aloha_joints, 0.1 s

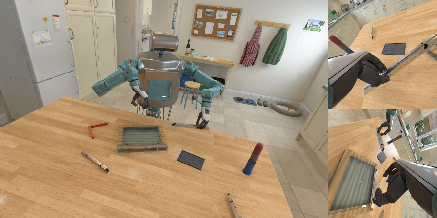R joints 65 48 -34 124 64 -94 -3, 497 -215 980, 20 -24 -95, 60 80 -7, 27, tips 16 17 109, 16 74 108, 6 44 74. L joints 77 42 -65 98 58 -71 60, 592 168 878, -13 -27 -95, -99 -5 14, 8, tips 15 -33 124, 23 -56 125, 6 -57 125. Torso joints 230. Base. Camera 1419 -347 1501, -83 27 -48, 25 96 10
[1.336, 0.741, -1.139, 1.706, 1.005, -1.244, 1.046, 0.09, 0.015, -0.033, 0.124, 0.023, -0.056, 0.125, 0.006, -0.057, 0.125, 1.142, 0.831, -0.600, 2.171, 1.126, -1.635, -0.058, 0.28, 0.016, 0.017, 0.109, 0.016, 0.074, 0.108, 0.006, 0.044, 0.074, 0.230, 0.000, 0.000, 0.000]

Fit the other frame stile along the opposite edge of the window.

[1.344, 0.697, -1.134, 1.784, 1.015, -1.314, 1.239, 0.00, 0.020, -0.053, 0.117, 0.020, -0.042, 0.119, 0.006, -0.052, 0.123, 1.181, 0.794, -0.653, 2.177, 1.120, -1.647, -0.170, 0.26, 0.016, 0.019, 0.107, 0.016, 0.074, 0.107, 0.006, 0.044, 0.075, 0.230, 0.000, 0.000, 0.000]
